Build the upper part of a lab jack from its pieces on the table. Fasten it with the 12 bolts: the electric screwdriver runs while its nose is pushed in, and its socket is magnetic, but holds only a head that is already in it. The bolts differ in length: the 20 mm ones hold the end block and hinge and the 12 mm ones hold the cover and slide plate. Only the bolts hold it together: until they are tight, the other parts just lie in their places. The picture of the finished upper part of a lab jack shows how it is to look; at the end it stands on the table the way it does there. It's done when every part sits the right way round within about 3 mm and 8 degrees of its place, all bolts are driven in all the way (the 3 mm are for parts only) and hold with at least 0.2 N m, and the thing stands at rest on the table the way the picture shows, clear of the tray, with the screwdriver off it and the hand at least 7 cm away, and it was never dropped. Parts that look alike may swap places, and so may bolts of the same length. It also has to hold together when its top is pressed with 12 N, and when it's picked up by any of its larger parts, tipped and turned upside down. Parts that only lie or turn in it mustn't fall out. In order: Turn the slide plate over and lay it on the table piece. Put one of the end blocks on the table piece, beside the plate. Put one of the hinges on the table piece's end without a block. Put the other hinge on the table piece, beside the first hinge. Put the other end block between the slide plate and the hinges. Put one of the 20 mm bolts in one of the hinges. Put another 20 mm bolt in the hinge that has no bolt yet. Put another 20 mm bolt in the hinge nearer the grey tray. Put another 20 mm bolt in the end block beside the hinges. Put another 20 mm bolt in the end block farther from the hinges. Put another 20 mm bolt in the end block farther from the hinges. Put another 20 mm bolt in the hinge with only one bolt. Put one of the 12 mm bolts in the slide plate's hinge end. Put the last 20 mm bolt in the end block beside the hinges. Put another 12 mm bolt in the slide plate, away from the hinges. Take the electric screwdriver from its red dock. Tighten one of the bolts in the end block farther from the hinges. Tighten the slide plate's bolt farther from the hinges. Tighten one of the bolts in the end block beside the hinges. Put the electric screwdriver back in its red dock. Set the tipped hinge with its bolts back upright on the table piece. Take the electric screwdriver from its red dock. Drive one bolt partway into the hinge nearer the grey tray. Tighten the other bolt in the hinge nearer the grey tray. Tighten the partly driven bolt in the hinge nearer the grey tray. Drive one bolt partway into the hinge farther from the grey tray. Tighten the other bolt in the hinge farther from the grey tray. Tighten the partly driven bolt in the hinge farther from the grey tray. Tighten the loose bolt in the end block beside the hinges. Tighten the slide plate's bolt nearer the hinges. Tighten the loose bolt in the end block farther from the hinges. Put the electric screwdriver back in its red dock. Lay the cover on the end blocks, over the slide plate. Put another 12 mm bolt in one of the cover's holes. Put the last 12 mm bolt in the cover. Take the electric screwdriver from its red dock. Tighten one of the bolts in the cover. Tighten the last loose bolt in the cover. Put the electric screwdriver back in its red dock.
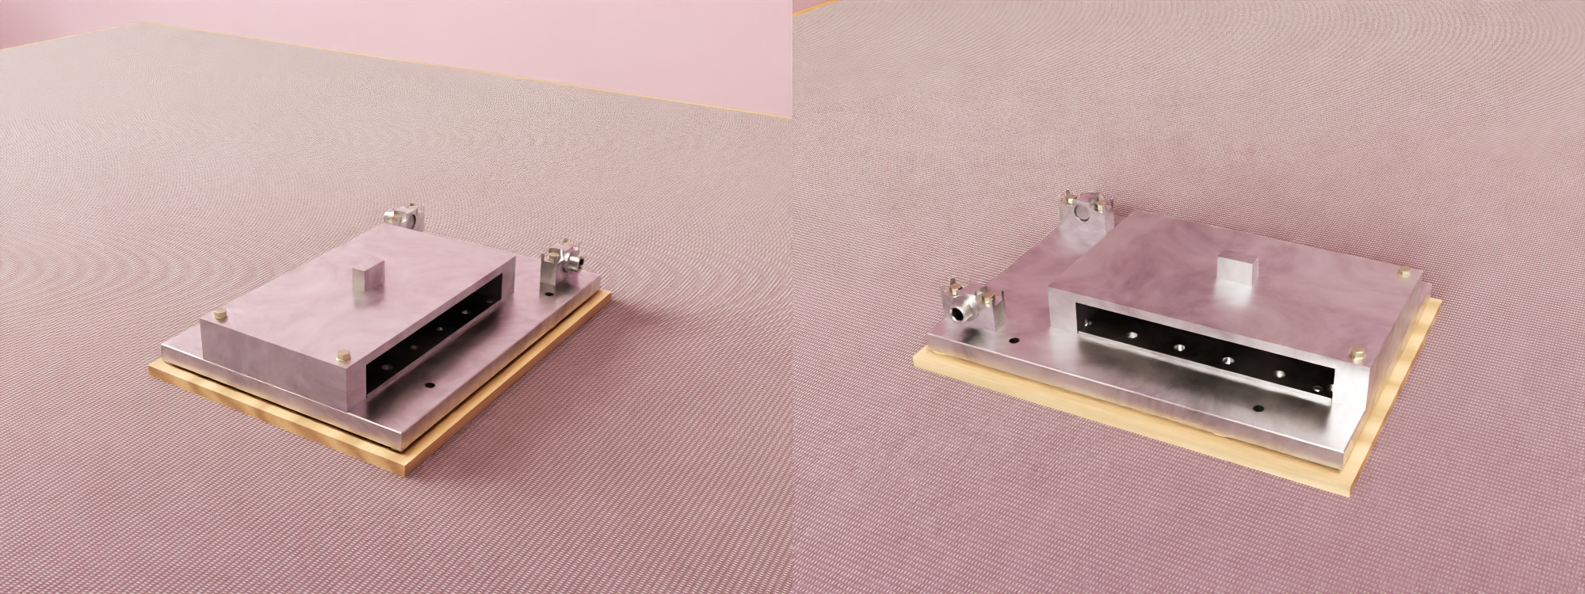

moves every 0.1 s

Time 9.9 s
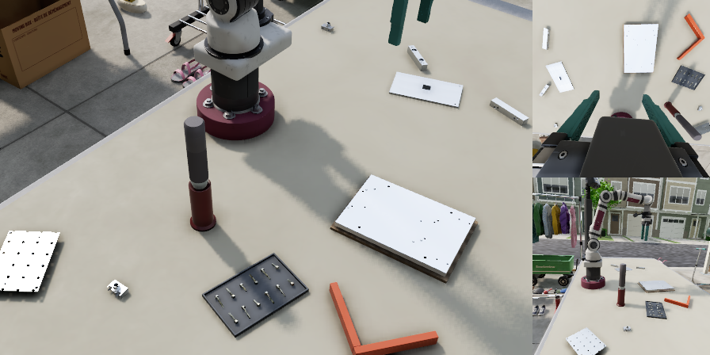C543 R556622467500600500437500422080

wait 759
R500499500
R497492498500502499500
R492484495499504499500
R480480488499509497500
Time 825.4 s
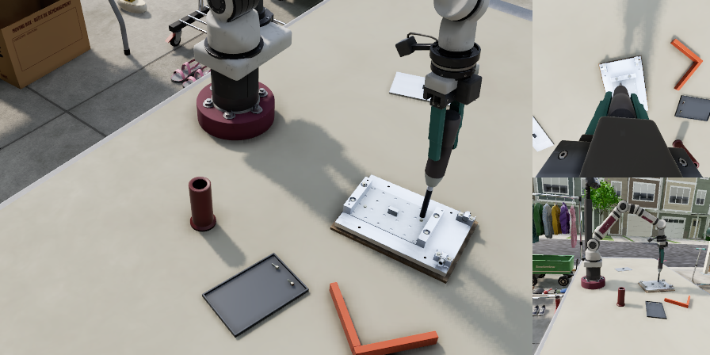C543 R571658435509599489425499434033

R487487509
R475490518
R466491526
R462492530
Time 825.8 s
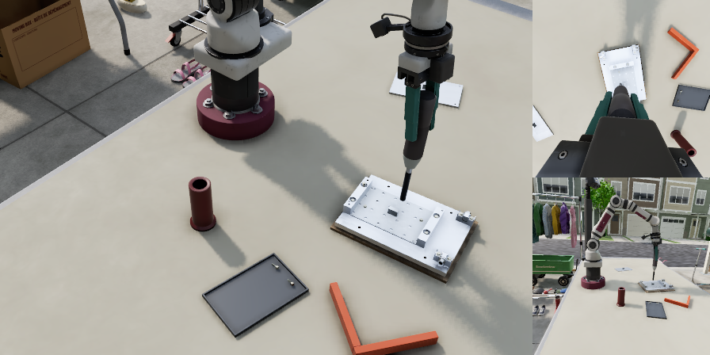C543 R560653443510599488425499434033

R463495529
R467498526
R476501519
R485503512
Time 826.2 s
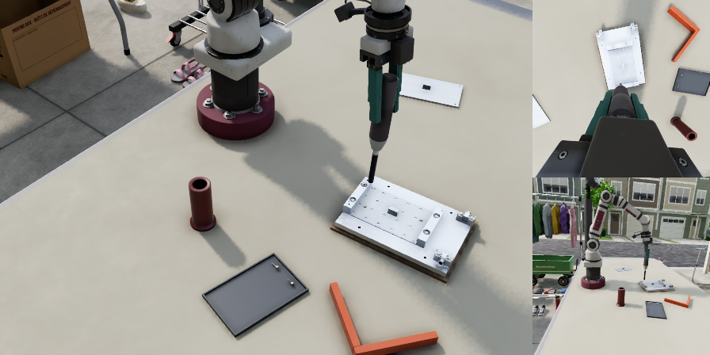C543 R548653452509599489425499434033

R493503506
hold
hold
R500499500
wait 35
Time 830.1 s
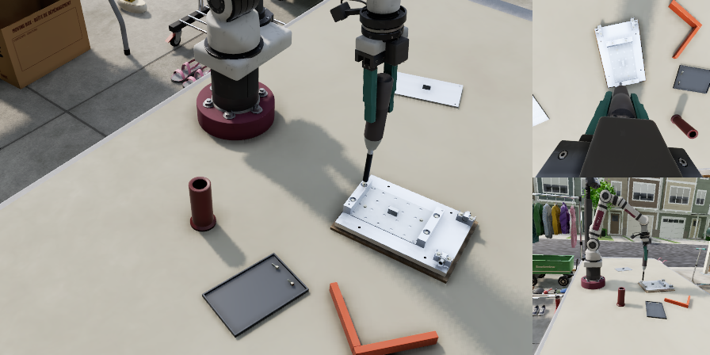C543 R547654453509599489425499434033

R499501501
R499502501
R500502500
hold
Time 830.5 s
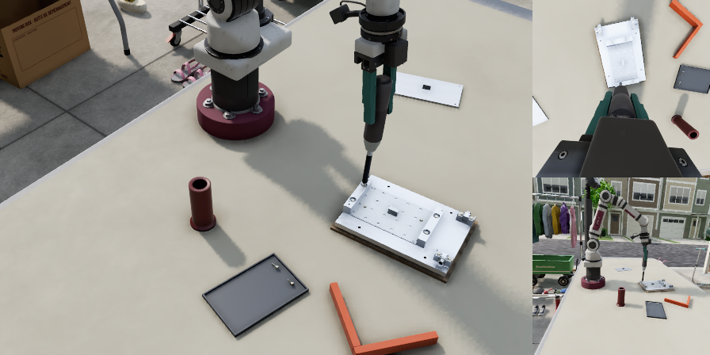C543 R547655453509599489425499434033

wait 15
R500500500
R500501500
R500502500
R500502500
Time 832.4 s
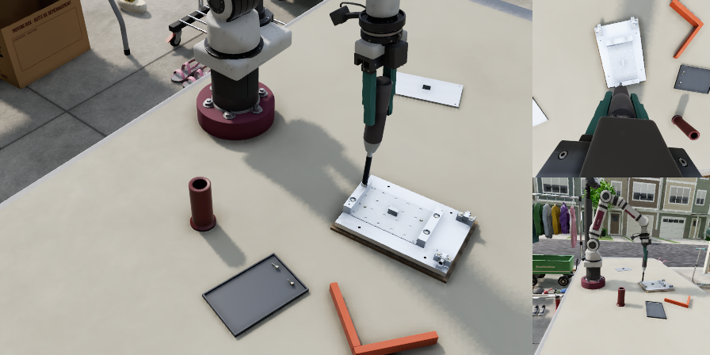C543 R547656453509599489425499434033

R500503500
R500505500
R500506500
R501506500
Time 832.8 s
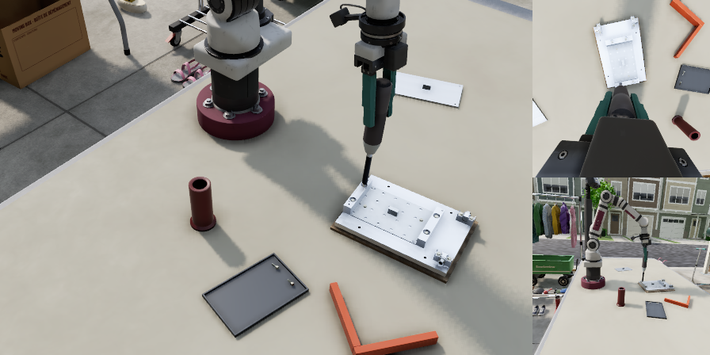C543 R547656453508599489425499434033

R501506500
hold
R500504500
hold
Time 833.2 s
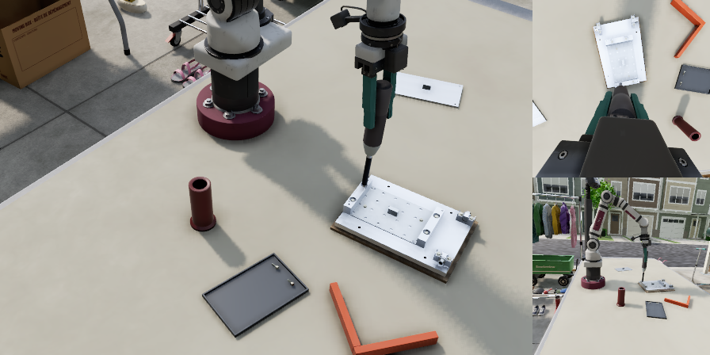C543 R547657453508599489425499434033

hold
hold
hold
hold
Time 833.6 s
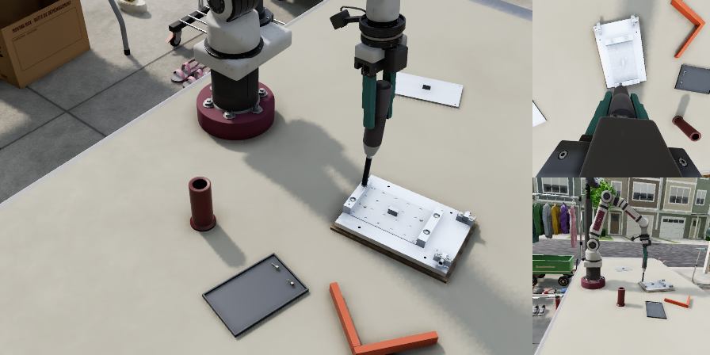C543 R547657453508599489425499434033

hold
R499503500
hold
R500504500
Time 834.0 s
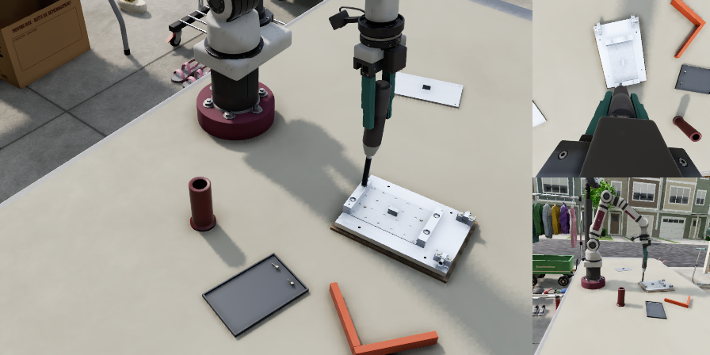C543 R547658453509599489425499434033

hold
hold
hold
hold
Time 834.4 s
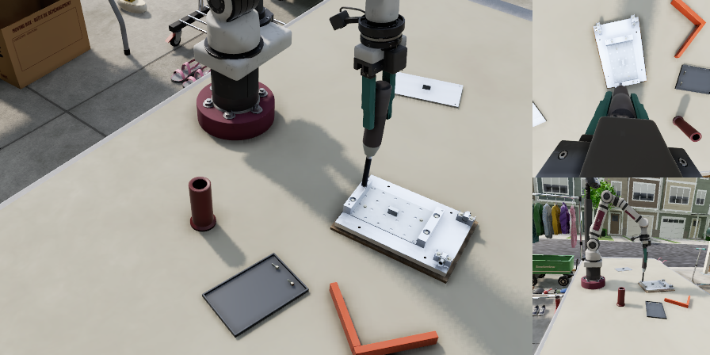C543 R547658453508599489425499434033

hold
hold
hold
R500504500
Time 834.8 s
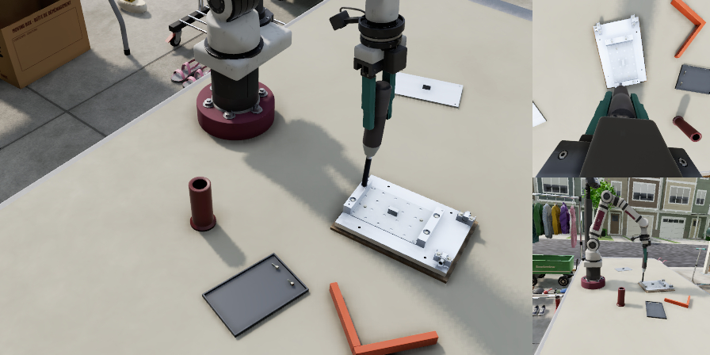C543 R547658453508599489425499434033

hold
hold
hold
hold
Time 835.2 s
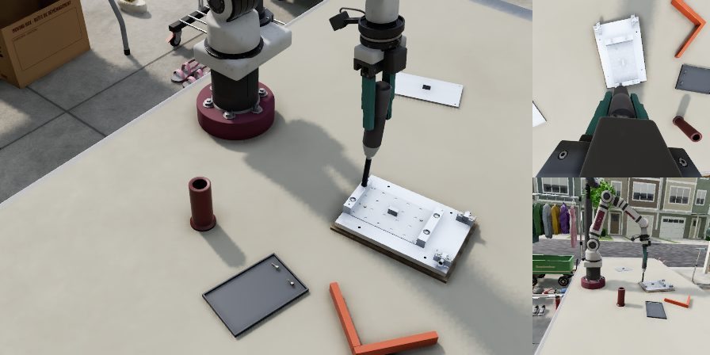C543 R547658453508599489425499434033

hold
hold
R500504499
hold
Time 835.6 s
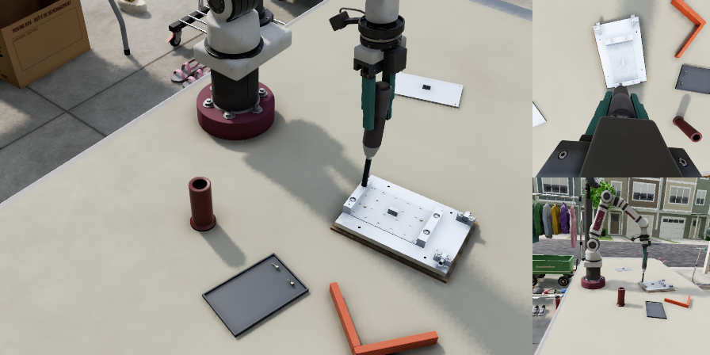C543 R547658453508599489425499434033

hold
R500503500
hold
hold
